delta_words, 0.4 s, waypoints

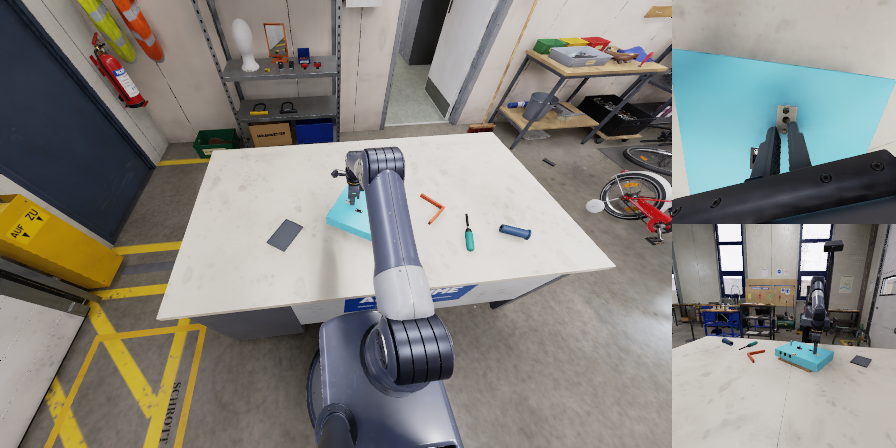R 75 761 681, 0 100 -1, 3 1 100, 12. Base. Head -6 54. Camera 843, 0 81 59, 100 0 0

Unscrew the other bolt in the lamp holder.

R left 1 away 1 tipaway 0 close 12 B500501500
